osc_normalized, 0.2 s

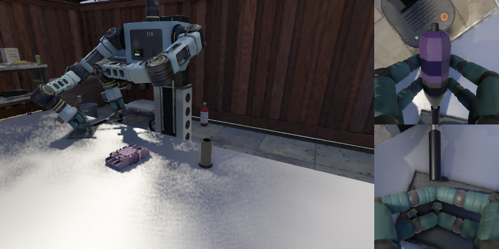R 399 -130 11, -54 39 -74, 58 82 0, 0, tips 19 -6 108, 19 7 108, -19 8 107, -19 -6 107. L 277 -44 57, -19 14 -97, 58 81 0, 27, tips 19 20 130, 19 -23 131, -19 -23 131, -19 20 130. Base. Camera 998 734 375, -82 -47 -34, -50 87 1

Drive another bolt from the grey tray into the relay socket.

[0.000, 0.000, 0.000, 0.000, 0.000, 0.000, 1.00, 0.000, 0.000, 0.000, 0.000, 0.000, 0.000, 0.000, 0.000, 0.000, 0.000, 0.000, 0.000, 0.035, -0.023, -0.002, 0.010, 0.014, -0.014, 0.78, 0.000, 0.000, 0.000, 0.000, 0.000, 0.000, 0.000, 0.000, 0.000, 0.000, 0.000, 0.000, 0.000, 0.000, 0.000]
